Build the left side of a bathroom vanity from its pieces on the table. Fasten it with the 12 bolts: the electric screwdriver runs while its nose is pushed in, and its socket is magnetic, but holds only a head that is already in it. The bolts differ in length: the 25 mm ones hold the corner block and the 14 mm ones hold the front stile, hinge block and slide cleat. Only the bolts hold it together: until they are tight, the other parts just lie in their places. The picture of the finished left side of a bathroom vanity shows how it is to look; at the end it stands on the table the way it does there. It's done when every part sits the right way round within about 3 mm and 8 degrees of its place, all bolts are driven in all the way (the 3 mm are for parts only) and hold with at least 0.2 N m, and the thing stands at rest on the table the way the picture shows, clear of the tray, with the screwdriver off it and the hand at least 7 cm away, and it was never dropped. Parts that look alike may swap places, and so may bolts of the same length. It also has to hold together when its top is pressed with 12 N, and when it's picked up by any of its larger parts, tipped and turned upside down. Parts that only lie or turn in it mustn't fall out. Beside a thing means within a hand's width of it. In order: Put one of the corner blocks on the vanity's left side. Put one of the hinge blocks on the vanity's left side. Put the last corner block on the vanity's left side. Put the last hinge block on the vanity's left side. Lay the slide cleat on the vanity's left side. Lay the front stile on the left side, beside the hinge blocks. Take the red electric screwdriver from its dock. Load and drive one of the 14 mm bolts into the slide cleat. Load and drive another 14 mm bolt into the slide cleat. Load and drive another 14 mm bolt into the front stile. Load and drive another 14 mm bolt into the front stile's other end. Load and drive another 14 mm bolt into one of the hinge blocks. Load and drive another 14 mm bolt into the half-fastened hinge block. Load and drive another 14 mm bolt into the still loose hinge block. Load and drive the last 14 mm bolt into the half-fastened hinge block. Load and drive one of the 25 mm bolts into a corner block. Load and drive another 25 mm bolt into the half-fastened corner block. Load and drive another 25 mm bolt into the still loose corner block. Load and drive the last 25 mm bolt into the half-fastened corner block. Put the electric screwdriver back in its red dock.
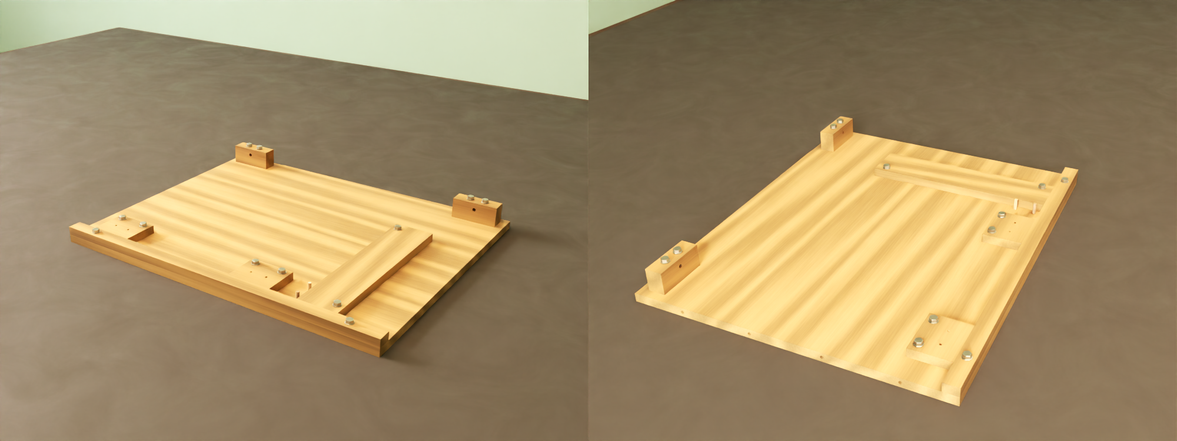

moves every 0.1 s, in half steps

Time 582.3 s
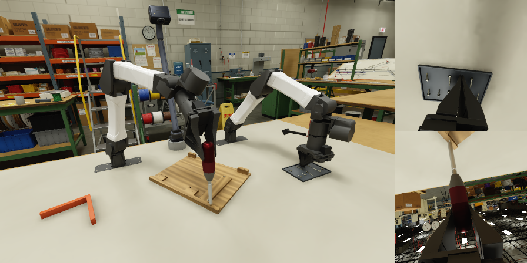C519 R504557355539556427587504550035 L601599413499600500596501527001

R512468485491502486500
R510470486492502488500
R509476489492500490500
R509482491495500491500
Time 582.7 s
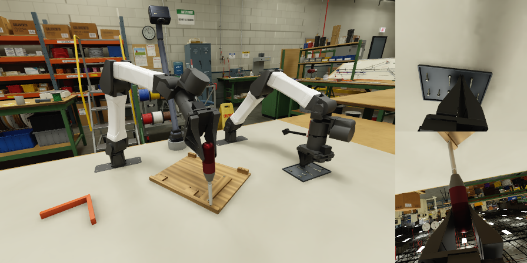C519 R504557355539556427587504550035 L601599413499600500596501527001

R504494494499502496500
R501506497500500500500
R494524502504500505500
R489540506508500510500
R480560511514500516500
R470580516518500523500
